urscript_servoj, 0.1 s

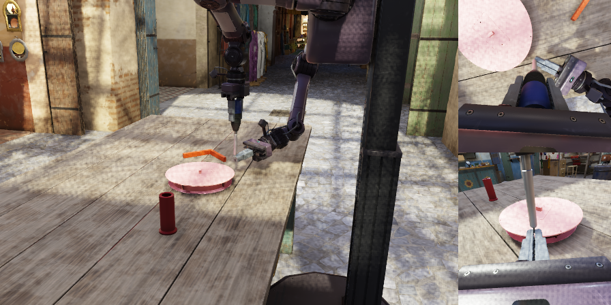R joints 24 37 -107 78 47 16 -132, 364 -19 825, 59 78 -19, 80 -60 0, 1. L joints 95 9 -114 104 -67 -1 -15, 373 -10 978, 0 0 -100, -32 -95 0, 37. Torso joints 857. Base. Camera 35 1320 1273, 25 -92 -30, -96 -26 1
servoj([0.4268, 0.6448, -1.8722, 1.3695, 0.8168, 0.2763, -2.3111]) # right
rq_move(252) # right
servoj([1.6594, 0.1547, -1.9847, 1.8148, -1.1629, -0.0117, -0.2587]) # left
rq_move(170) # left
set_torso([0.857])
set_base([0.000, 0.000, 0.0000])

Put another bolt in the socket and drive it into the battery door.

servoj([0.4252, 0.6415, -1.8707, 1.3623, 0.8207, 0.2864, -2.3085]) # right
rq_move(248) # right
servoj([1.6766, 0.1479, -2.0022, 1.8144, -1.1453, 0.0027, -0.4033]) # left
rq_move(255) # left
set_base([0.000, 0.000, 0.0001])
